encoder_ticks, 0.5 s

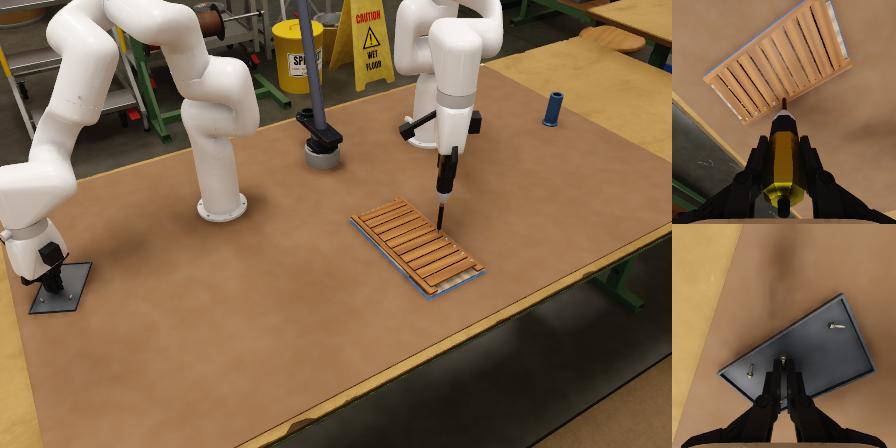R joints -40 18 -36 136 21 31 57, 153 -754 30, 0 0 -100, -50 86 0, 6. L joints 12 1 23 118 -1 62 -84, 444 62 217, 0 1 -100, -87 50 0, 33. Camera 1214 -668 900, -67 39 -64, 51 86 -1
1598,2256,1635,3594,2287,2400,2698,6,2189,2057,2309,3390,2033,2750,1093,33

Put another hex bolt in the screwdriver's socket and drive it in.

1596,2261,1638,3592,2293,2397,2699,8,2190,2059,2309,3394,2032,2745,1094,0
